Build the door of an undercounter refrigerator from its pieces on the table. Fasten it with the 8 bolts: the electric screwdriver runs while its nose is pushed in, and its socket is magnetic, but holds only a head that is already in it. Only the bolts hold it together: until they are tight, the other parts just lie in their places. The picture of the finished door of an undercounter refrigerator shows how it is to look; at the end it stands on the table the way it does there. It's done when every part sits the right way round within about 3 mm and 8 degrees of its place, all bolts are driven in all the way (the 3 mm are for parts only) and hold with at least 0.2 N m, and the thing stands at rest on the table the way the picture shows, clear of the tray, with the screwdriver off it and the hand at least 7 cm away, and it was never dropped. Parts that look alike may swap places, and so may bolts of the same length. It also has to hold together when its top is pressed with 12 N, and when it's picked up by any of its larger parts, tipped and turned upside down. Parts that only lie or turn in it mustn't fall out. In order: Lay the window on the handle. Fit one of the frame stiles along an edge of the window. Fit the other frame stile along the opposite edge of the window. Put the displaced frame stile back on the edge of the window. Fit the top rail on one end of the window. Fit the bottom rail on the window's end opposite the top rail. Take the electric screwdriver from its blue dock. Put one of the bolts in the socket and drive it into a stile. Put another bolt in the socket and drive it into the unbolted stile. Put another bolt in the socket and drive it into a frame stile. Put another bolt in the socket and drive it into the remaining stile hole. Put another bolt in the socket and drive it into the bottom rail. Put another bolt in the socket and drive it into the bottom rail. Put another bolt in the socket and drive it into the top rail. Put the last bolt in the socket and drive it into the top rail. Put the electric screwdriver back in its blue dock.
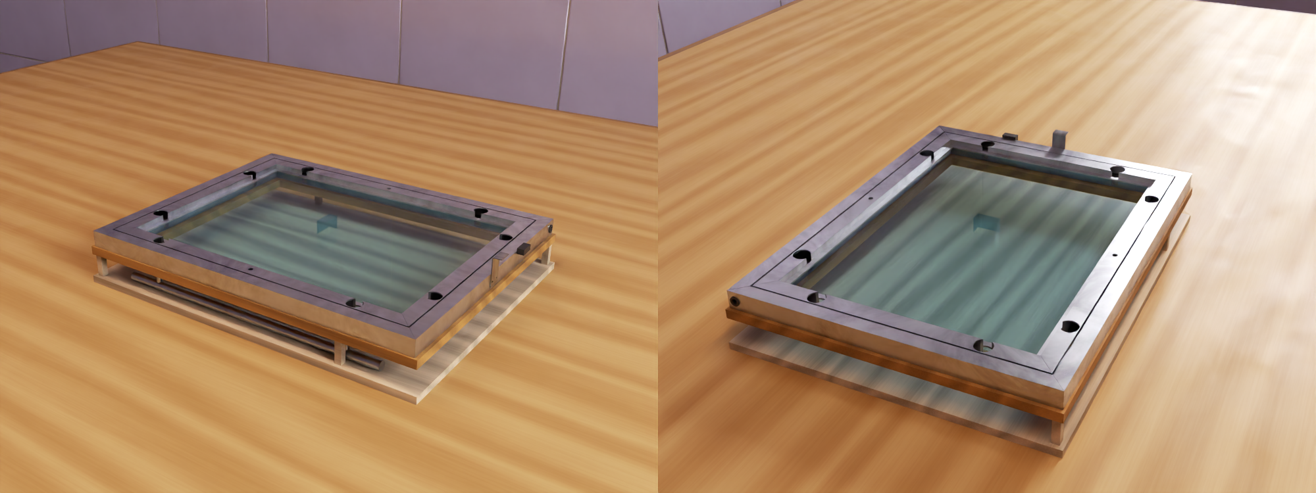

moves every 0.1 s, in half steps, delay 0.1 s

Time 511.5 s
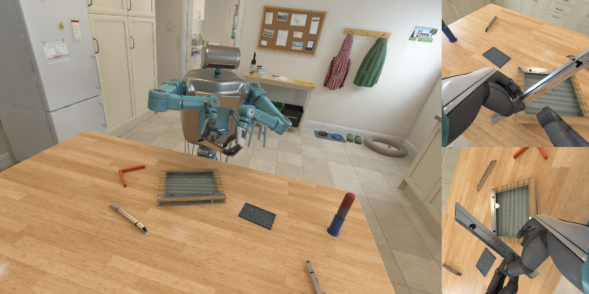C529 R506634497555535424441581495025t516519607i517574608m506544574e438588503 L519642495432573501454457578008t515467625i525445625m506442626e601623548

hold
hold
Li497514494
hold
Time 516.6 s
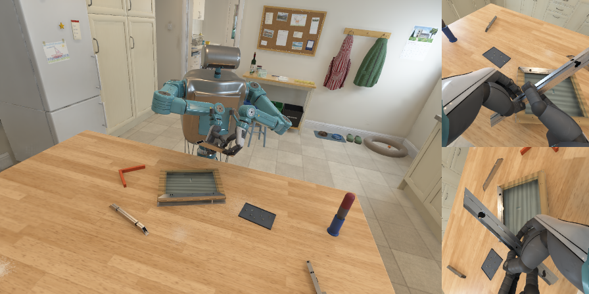C529 R512638487552532421438578492016t517524607i518566608m506544574e442590503 L519642495432573501454457578009t516467625i525445626m506442626e601623548

Rt500501500i500495500
Ri500499499
Rt501505498i501496497m500500498
Rt501509497i502492496m500500497 Lt504480493
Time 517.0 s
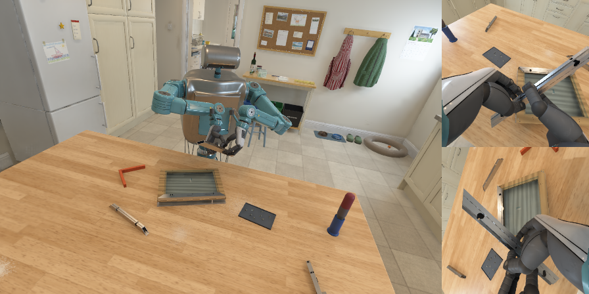C529 R512638487552532421438578492014t517525607i517565608m506544574e442590503 L519642495432573501454457578009t516467625i525445626m506442626e601623548

Rt501509497i502491496m500500497
Rm500500497
R500500498t500504499i501494498m500500497
Rt500502499i500496499m500500497
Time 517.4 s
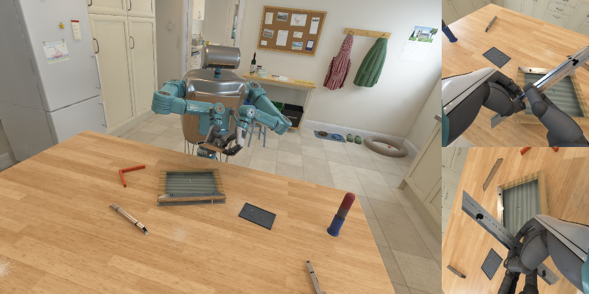C529 R512638487552532421438578492012t518527606i518564608m506544570e442590503 L519642495432573500454457578009t516467625i525444626m506443626e601623548

Rt500502499
Rt500503498i500495498 Li495515493
Rm500500499
Rt500504498i501493497
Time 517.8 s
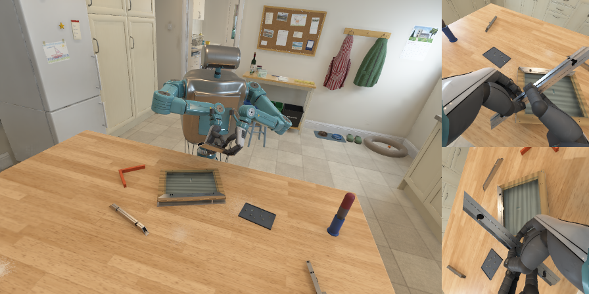C529 R512638487552532421438578492011t517528607i517565608m506544568e442590503 L519642495432573500454457578009t516467624i523444626m506443626e601623548

R500500500500502500500m500500499
Rt500505498i501492497m500500499 Li498515494m500504499
Rt500506497m500501498
Ri502491496 Lt503481494
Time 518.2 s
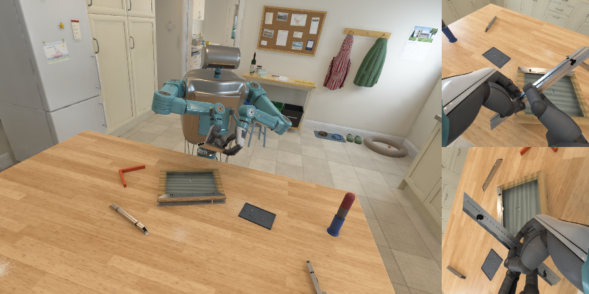C529 R512638487551532420438578492012t517528607i517565608m506544566e443590503 L519642495432573501454457578009t516466624i523443626m506442626e601623548

Rt501507497 Lm500505498
Rt501507496i502490495m500500499
Rt501508496m500500498
Rt501510496i502488495
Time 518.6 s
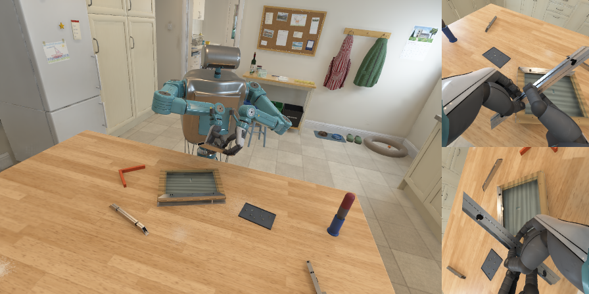C529 R512638487551532421438578492012t517528607i518565608m506545564e443590503 L519642495432573500454457578009t516466625i523443626m507442626e601623548

Lt502489497i499510497m499503499
Rm500500499 Lt500498500i500502500m500501500
Ri502488494 Lt500501500i500499500m500499500
Lt500501500i499499500m500498500
Lt500502499i499498499m500498499
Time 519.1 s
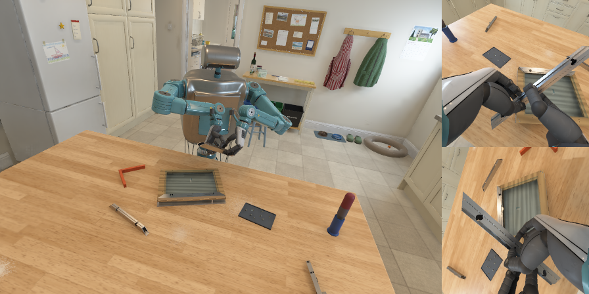C529 R512638487551532421438578492012t517528607i518564609m506545563e443590503 L519642495432573500454457578012t516468625i524442626m507441626e601623548

Lt500502499i499498499m500497499
Lt500507500i500492499m500492499
Lt500508500i500488499m500488499
Lt500506500i501488499m500489499
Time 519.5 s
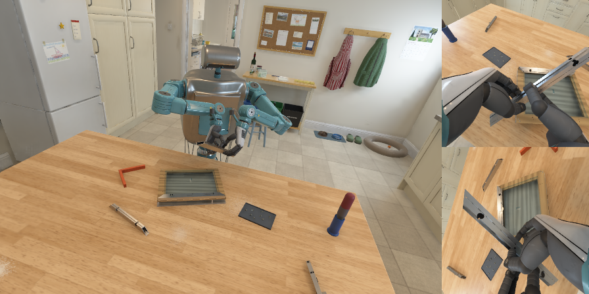C529 R512638487551532420438578492011t518528607i518563608m506545563e443590503 L519642495432573501454457578021t516472624i523436625m507435625e601623548

Lt500502500i501495500m500496500
R500500500 Li501500500m500501500
Li500503500
Li500502500m500502500
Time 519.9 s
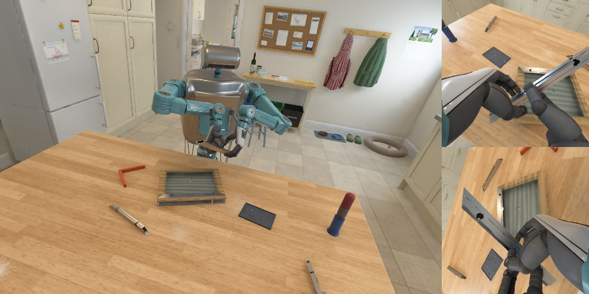C529 R512638487551532420438578492010t518528607i518562608m506545563e443590503 L519642495432573501454457578031t516476624i524430625m507429625e601623548

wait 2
L502496500
L508490500
L516480499
L525474499
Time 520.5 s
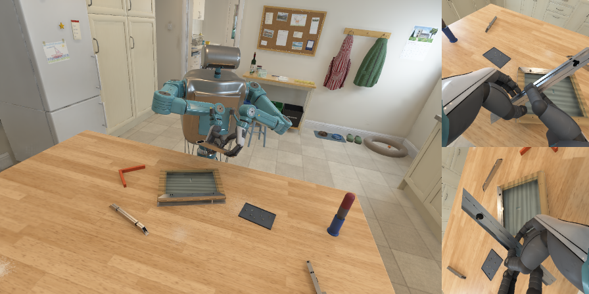C529 R512638487551532420438578492010t518528608i518562608m506545563e443590503 L520640495432573500454457578030t516476624i524431625m507430625e602622548

L531470498
L531470498
L525476499
L516484499
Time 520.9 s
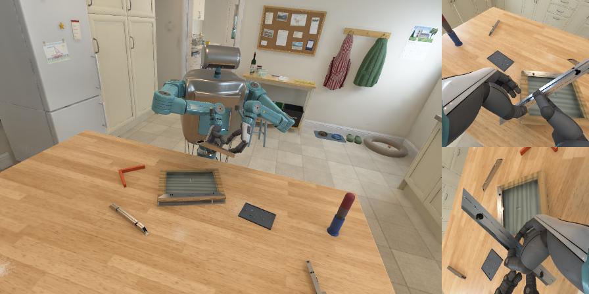C529 R512638487551532420438578492010t518529608i518562608m506545563e443590503 L526634495432573500454457578030t516476624i524431625m507430625e606619549

hold
hold
hold
hold
Rt500510494i501490495
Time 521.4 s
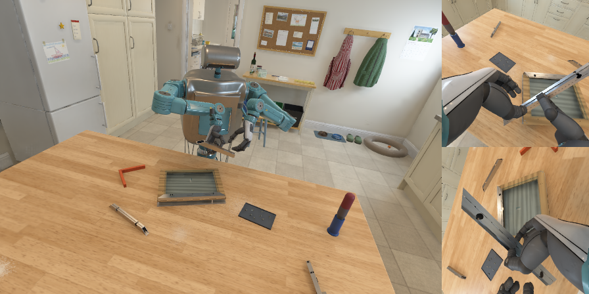C529 R512638487551532420438578492010t518529608i518562608m506545563e443590503 L527633495432573500454457578030t516476624i524431625m507430625e606618549

hold
hold
hold
hold
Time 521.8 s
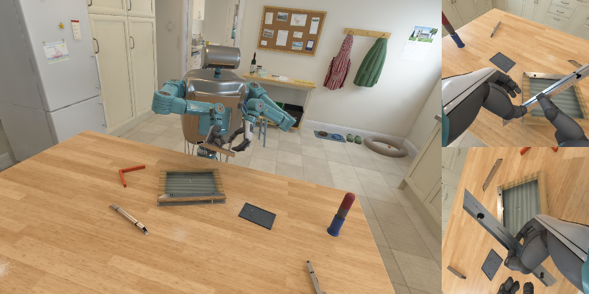C529 R512638487551532420438578492010t518529607i518563608m506545563e443590503 L527633495432573500454457578030t516476624i524431625m507430625e606618549

hold
hold
hold
hold
hold
hold
hold
hold
hold
hold
hold
hold
hold
hold
Rt500509495
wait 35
Rt500509494
hold
hold
hold
hold
hold
hold
